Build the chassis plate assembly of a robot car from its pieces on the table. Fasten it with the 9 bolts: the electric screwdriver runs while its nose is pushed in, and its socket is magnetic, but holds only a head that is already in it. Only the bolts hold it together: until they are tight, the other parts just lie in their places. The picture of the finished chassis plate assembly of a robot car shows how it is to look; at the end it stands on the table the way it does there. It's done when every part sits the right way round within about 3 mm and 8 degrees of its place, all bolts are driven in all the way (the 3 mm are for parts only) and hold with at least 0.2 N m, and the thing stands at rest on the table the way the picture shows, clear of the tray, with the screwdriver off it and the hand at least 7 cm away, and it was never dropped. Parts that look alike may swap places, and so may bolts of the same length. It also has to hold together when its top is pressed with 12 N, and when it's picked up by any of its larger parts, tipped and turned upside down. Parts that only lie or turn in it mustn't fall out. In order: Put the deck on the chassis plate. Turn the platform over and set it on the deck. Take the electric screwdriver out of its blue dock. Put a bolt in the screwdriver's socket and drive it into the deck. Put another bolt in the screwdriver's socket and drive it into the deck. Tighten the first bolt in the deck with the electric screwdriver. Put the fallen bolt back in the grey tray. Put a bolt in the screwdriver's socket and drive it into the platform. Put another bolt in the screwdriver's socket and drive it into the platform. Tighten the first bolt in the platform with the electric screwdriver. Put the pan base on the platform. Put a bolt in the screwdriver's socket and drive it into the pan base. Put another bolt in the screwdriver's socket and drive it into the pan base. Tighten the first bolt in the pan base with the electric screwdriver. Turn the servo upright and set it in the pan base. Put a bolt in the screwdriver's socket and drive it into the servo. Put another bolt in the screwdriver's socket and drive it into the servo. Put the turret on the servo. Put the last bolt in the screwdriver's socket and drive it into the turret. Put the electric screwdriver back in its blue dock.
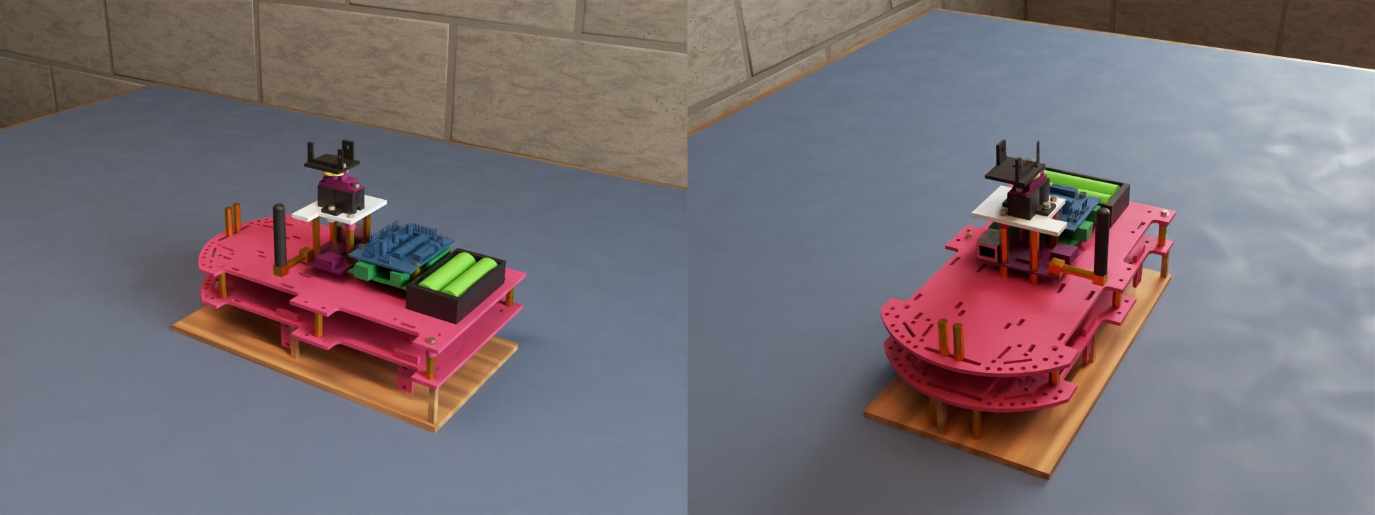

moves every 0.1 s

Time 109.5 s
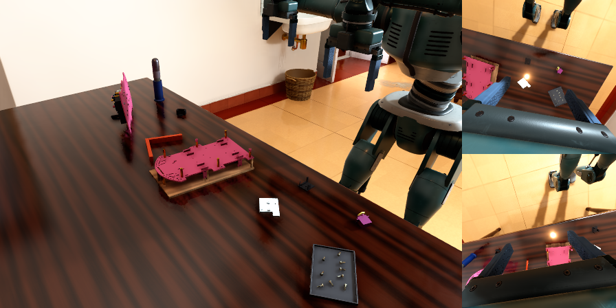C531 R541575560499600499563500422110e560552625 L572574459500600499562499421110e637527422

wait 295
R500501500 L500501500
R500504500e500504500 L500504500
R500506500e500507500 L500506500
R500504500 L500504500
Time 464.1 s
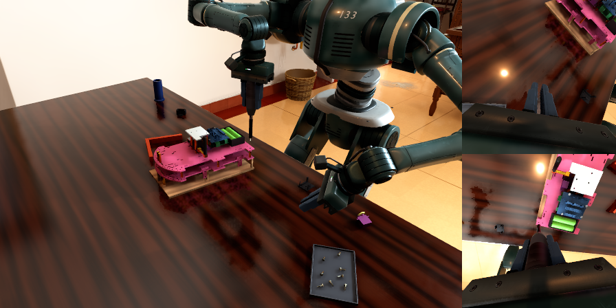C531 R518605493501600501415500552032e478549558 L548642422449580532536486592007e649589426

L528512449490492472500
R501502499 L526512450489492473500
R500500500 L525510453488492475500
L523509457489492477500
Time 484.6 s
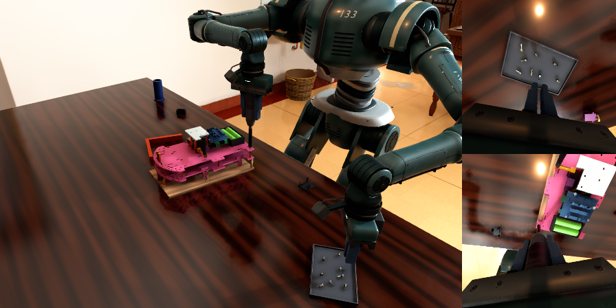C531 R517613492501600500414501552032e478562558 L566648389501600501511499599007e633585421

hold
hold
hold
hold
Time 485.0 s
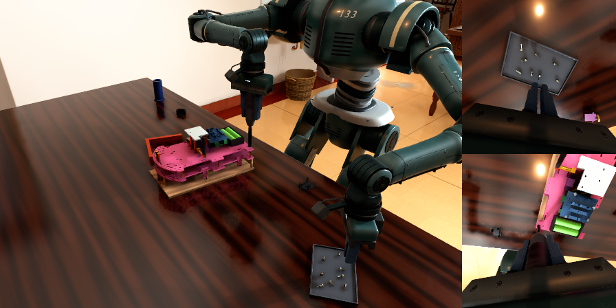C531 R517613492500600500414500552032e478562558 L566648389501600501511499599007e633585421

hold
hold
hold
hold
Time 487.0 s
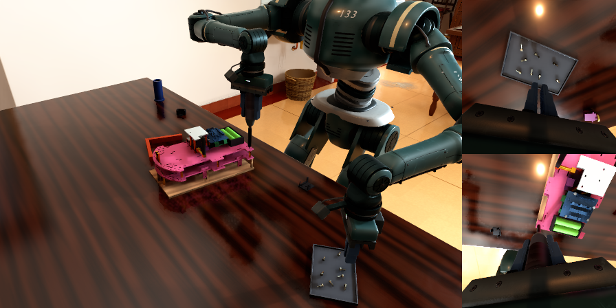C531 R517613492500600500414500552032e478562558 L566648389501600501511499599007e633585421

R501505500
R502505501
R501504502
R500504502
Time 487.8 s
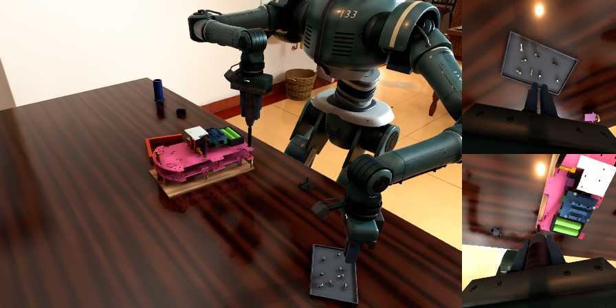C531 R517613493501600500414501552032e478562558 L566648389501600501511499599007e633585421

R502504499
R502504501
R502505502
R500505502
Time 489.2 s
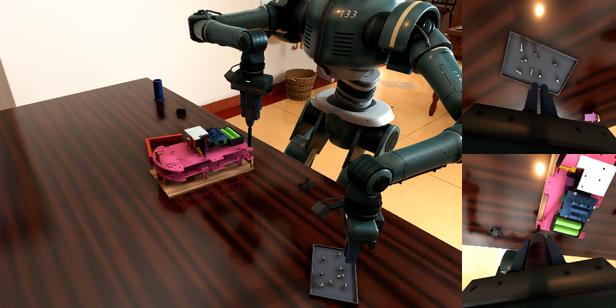C531 R517613493500600501415500552031e478562558 L566648389501600501511499599007e633585421

hold
hold
hold
hold
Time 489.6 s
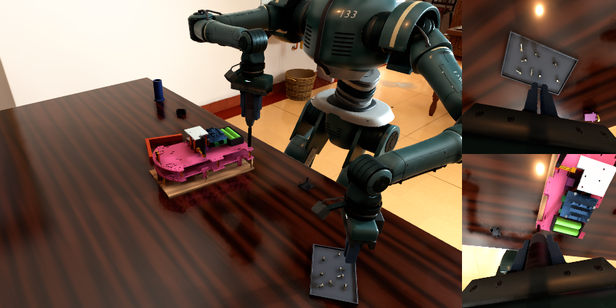C531 R517613493500600500415500552031e478562558 L566648389501600501511499599007e633585421

hold
hold
hold
hold
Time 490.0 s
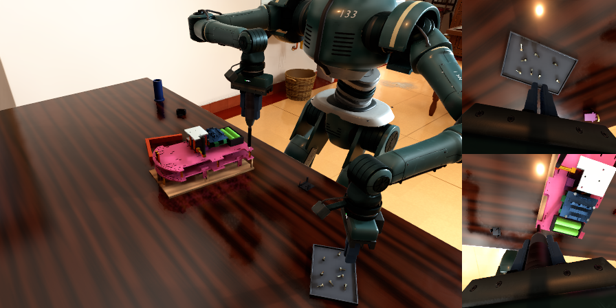C531 R517613493500600500414500552031e478562558 L566648389501600501511499599007e633585421

R501505500
hold
hold
hold
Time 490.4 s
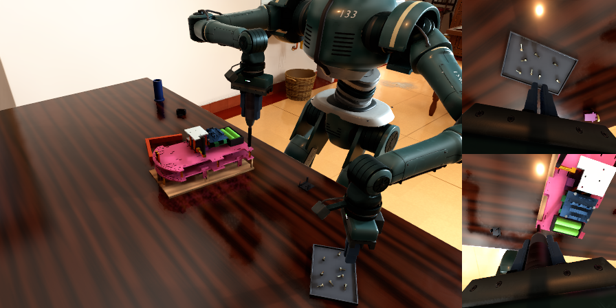C531 R517613493500600500414500552031e478562558 L566648389501600501511499599007e633585421

hold
hold
R501503501
R501501501
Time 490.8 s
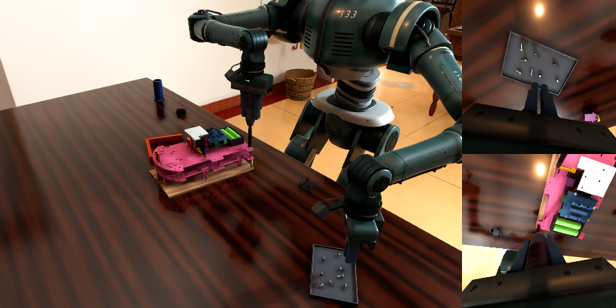C531 R517612493500600500414500552031e478562558 L566648389501600501511499599007e633585421

R500501501
R500501501501496500500
R500501501501483500500
R500501501501470500500
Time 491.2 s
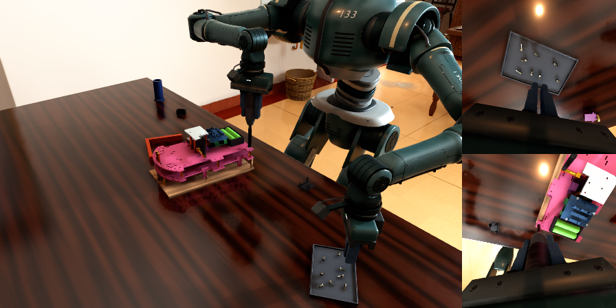C531 R517612493500600500407500537031e478561558 L566648389501600501511499599007e633585421

R500501500501465500500
R500501500501465500500
R500501501500465500500
R500500501500469499500
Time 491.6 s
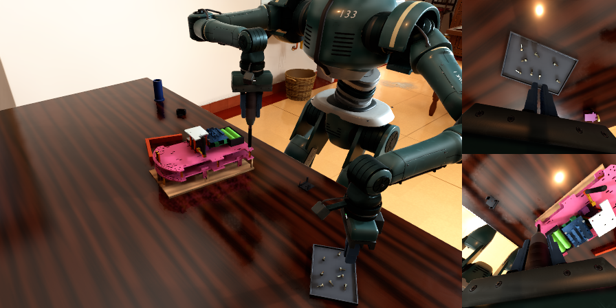C531 R517612493499600500401499486031e478561558 L566648389501600501511499599007e633585421

R500499500501482499500
R500498500501499500500
R501498500500517500500
R501498500500530500500
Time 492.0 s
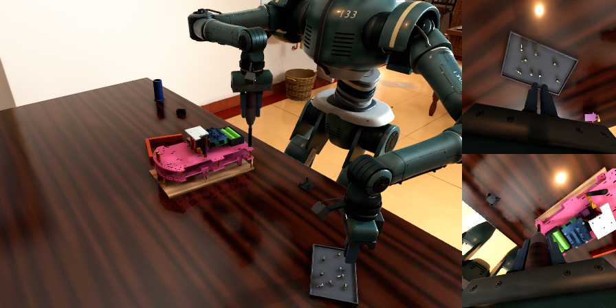C531 R517612493500600501400500493031e478561558 L566648389501600501511499599007e633585421

R501499500500535500500
R501499500500535500500
R500499500500534500500
R500499500500530500500
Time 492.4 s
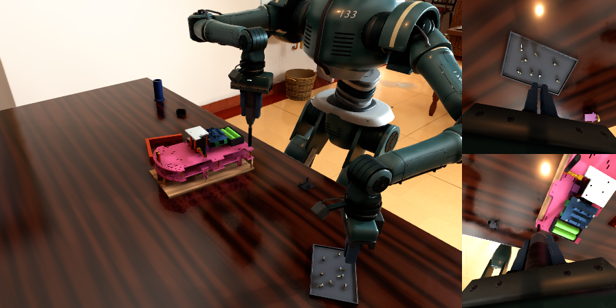C531 R517612493500600501410500543031e478562558 L566648389501600501511499599007e633585421

R500499500500518500500
hold
hold
hold
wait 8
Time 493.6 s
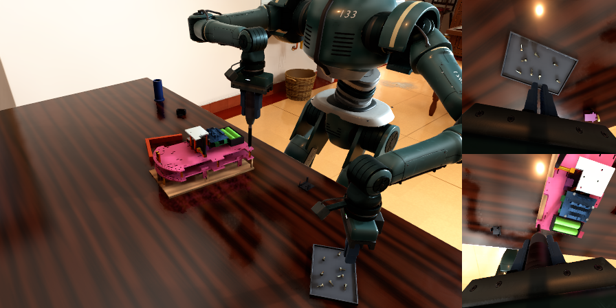C531 R517612493500600501414500552031e478562558 L566648389501600501511499599007e633585421

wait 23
R500500500
hold
R500501500
R500501500
R500501500
R500502500
hold
R500501500
hold
hold
hold
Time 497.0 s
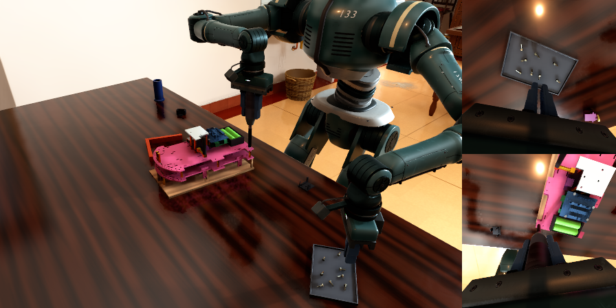C531 R517612493500600501414500552031e478562558 L566648389501600501511499599007e633585421

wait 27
R500502500
R500503500
R500504500
R499505500
hold
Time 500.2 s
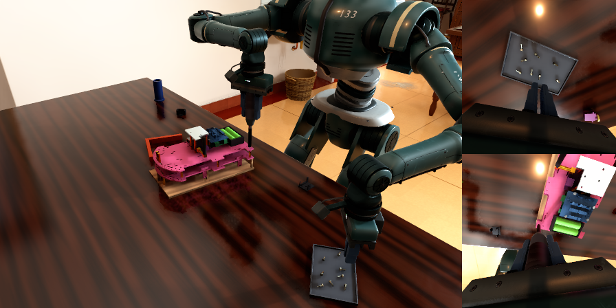C531 R517613493500600501414500551031e478562558 L566648389501600501511499599007e633585421

R500504501
hold
hold
hold
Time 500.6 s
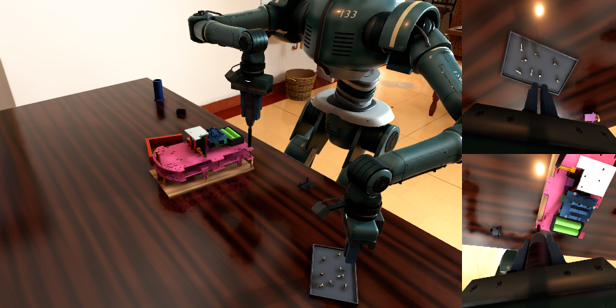C531 R517613493500600501414500552031e478562558 L566648389501600501511499599007e633585421

hold
hold
hold
hold
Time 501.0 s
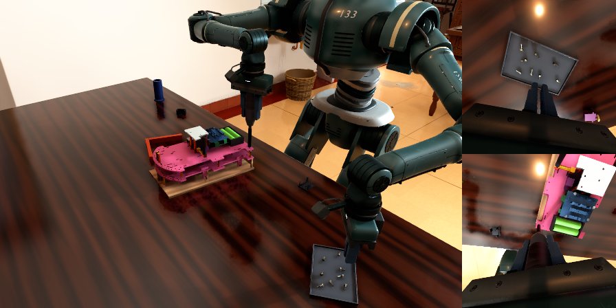C531 R517613493500600501414500552031e478562558 L566648389501600501511499599007e633585421

hold
hold
hold
hold
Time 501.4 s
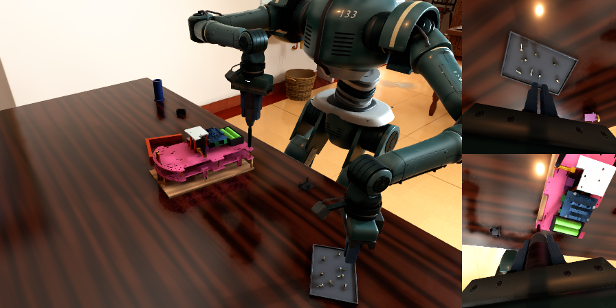C531 R517613493500600501414500552031e478562558 L566648389501600501511499599007e633585421

hold
hold
hold
hold
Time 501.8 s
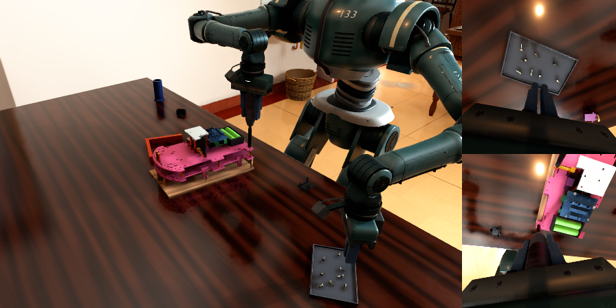C531 R517613493500600501414500552031e478562558 L566648389501600501511499599007e633585421

hold
hold
hold
hold
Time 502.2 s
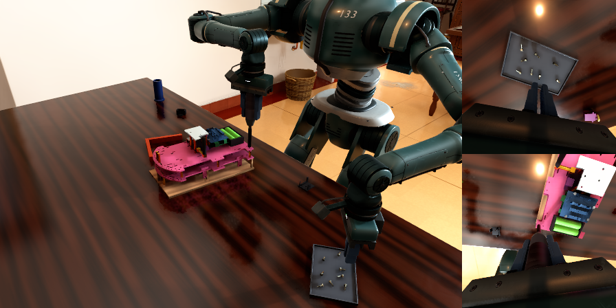C531 R517613493500600501414499552031e478562558 L566648389501600501511499599007e633585421

hold
hold
hold
hold
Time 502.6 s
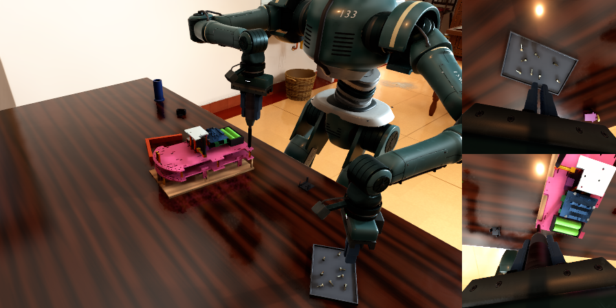C531 R517613493500600501414500552031e478562558 L566648389501600501511499599007e633585421

R499503500
hold
R499504499
R501504500
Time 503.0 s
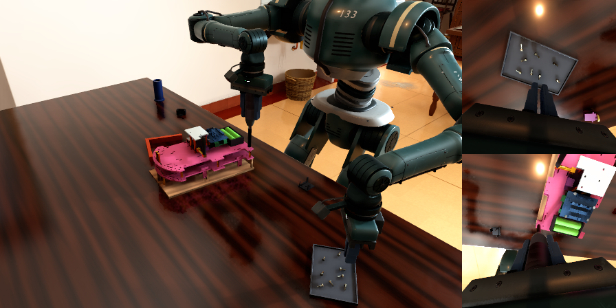C531 R517613493500600501414500552031e478562558 L566648389501600501511499599007e633585421

hold
R501503502
hold
R499503502
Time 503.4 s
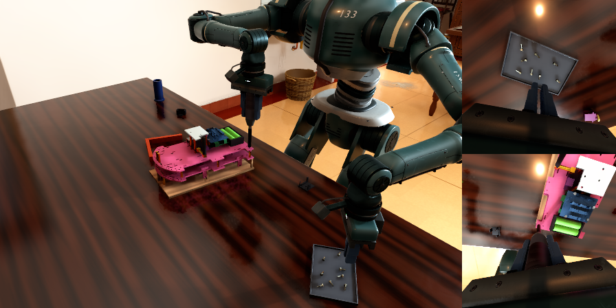C531 R517613493500600501414499552031e478562558 L566648389501600501511499599007e633585421

R498504501
R499504499
hold
R501503499
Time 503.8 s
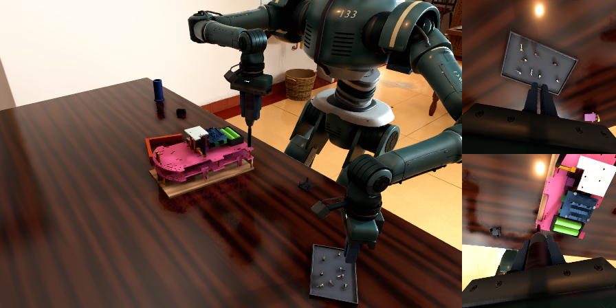C531 R517613493500600501414500552031e478562558 L566648389501600501511499599007e633585421

R502503500
R502503502
R501504502
R499504501
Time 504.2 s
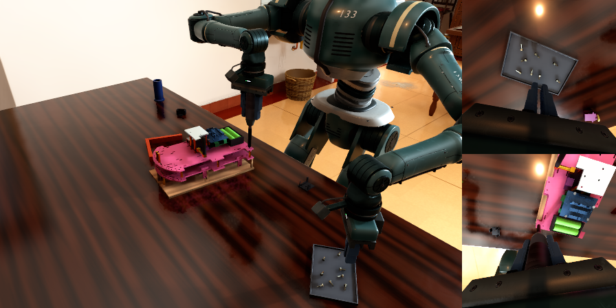C531 R517613493499600501414499552031e478562558 L566648389501600501511499599007e633585421

hold
R500503500
hold
hold
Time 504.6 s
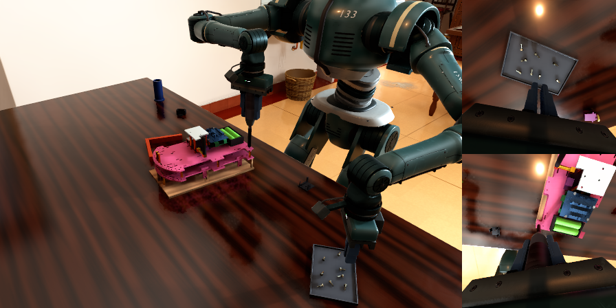C531 R517613493500600501414499552031e478562558 L566648389501600501511499599007e633585421

hold
hold
hold
hold
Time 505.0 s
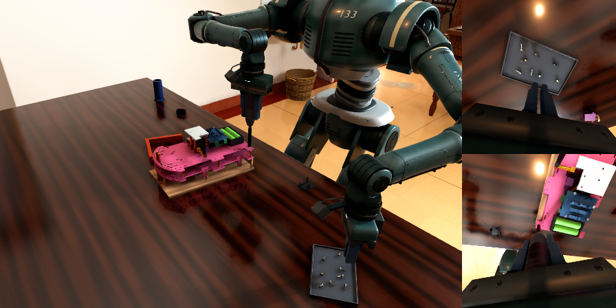C531 R517613493500600501414499552031e478562558 L566648389501600501511499599007e633585421

hold
hold
hold
hold
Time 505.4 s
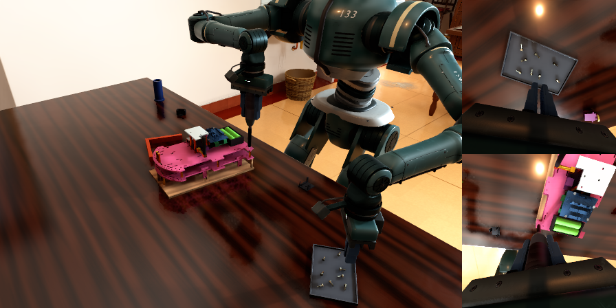C531 R517613493500600501414499552031e478562558 L566648389501600501511499599007e633585421

hold
hold
hold
hold
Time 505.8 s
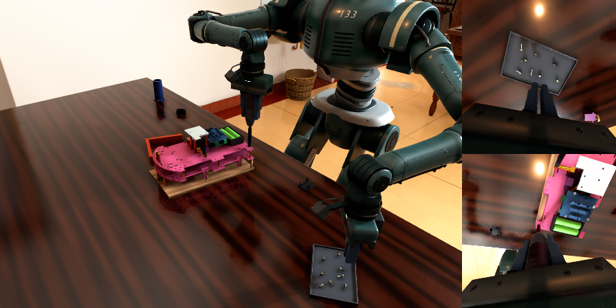C531 R517613493500600501414499552031e478562558 L566648389501600501511499599007e633585421

hold
hold
hold
R500504499
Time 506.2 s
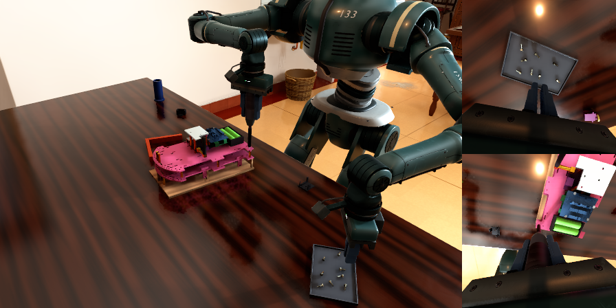C531 R517613493500600501414499552031e478562558 L566648389501600501511499599007e633585421

R500504498
R499503499
R498503500
R499503502
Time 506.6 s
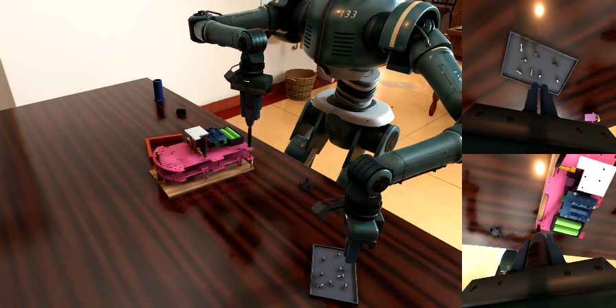C531 R517613493500600501414500552031e478562558 L566648389501600501511499599007e633585421

R501504502
R502504502
R502504500
hold
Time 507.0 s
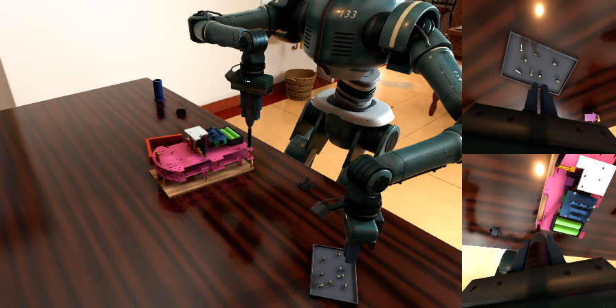C531 R517613493499600501414499552031e478562558 L566648389501600501511499599007e633585421

R500502498
R499503499
R498503501
R499503502
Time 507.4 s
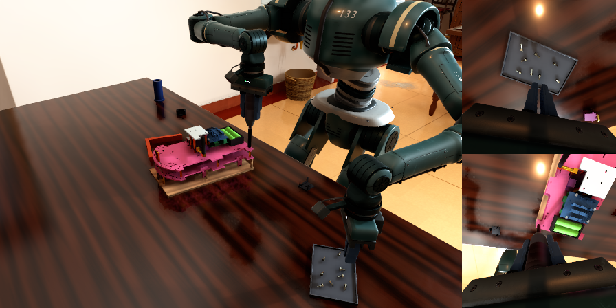C531 R517613493501600501414500550031e478563558 L566648389501600501511499599007e633585421

R500503502
R501504502
R502504500
hold
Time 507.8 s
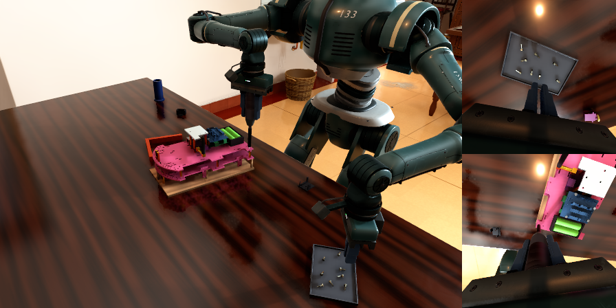C531 R517613493500600500414500552031e478562558 L566648389501600501511499599007e633585421

R500504500
hold
hold
hold
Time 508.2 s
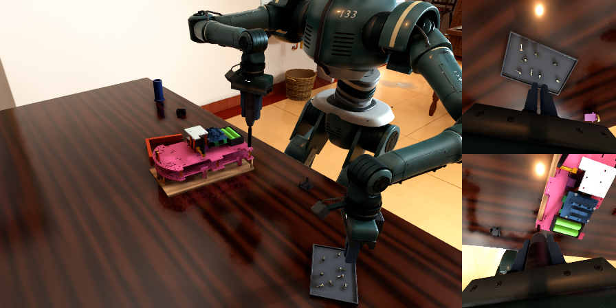C531 R517613493500600501414500551031e478562558 L566648389501600501511499599007e633585421

hold
hold
hold
hold
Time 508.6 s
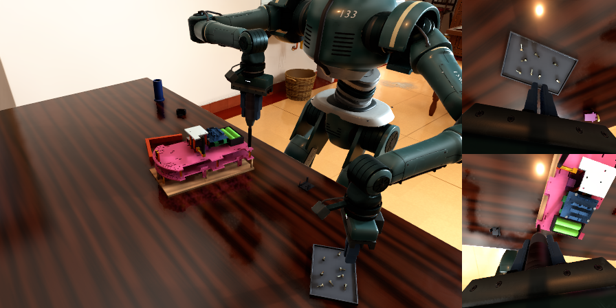C531 R517613493500600501414500551031e478562558 L566648389501600501511499599007e633585421

hold
hold
hold
hold
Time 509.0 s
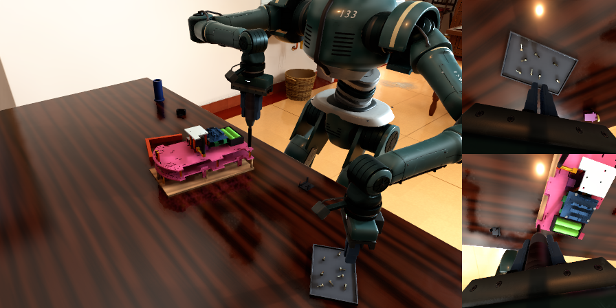C531 R517613493500600501414500551031e478562558 L566648389501600501511499599007e633585421

hold
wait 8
R500503501
R500502501
R500501501
